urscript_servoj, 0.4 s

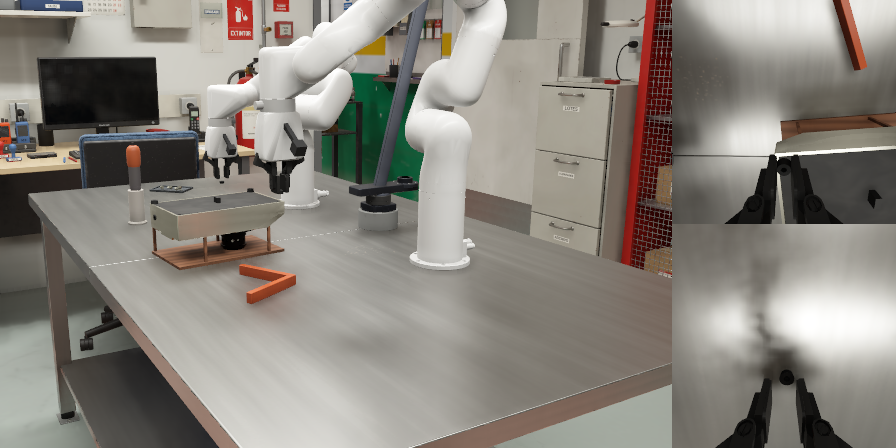R joints 26 -49 -105 128 -62 56 -131, 119 -775 41, 0 0 -100, 100 0 0, 25. L joints 13 -20 29 147 12 52 -57, 316 92 160, -1 0 -100, 100 1 -1, 14. Camera 983 1499 439, -48 -84 -23, -87 50 0
servoj([0.4454, -0.8596, -1.8280, 2.2388, -1.0823, 0.9800, -2.2805]) # right
rq_move(184) # right
servoj([0.2222, -0.3541, 0.5144, 2.5585, 0.2154, 0.9125, -0.9876]) # left
rq_move(216) # left

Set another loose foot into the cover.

servoj([0.2318, -0.3159, 0.5418, 2.5742, 0.2165, 0.8553, -0.9605]) # left
rq_move(237) # left
